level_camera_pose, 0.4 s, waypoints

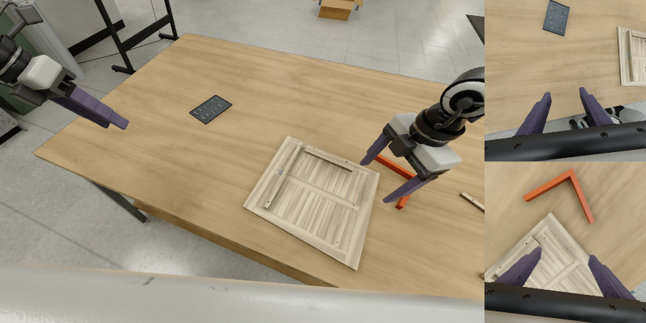R 348 446 259, -1 100 0, 17 0 -98, 100. L -306 333 347, 38 91 18, 88 -30 -36, 60. Base. Head 4 55. Camera 535, 0 82 57, 100 0 0
R587612315499600500517500402100 L423583337538591518588470464060 B500500500 E500500

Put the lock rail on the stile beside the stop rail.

R611613311499600500483500401100 L423584337538591518588470464060 E499500
